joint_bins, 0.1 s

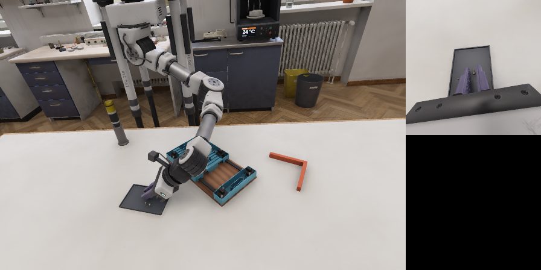R joints -69 68 92 80 62 79 88, 739 86 18, -3 -77 -64, -100 4 0, 14. Torso joints 627. Base. Camera 1190 343 573, -81 -9 -58, -6 99 -8

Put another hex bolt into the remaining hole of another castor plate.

128 128 128 128 128 128 128 0 128 128 128 128
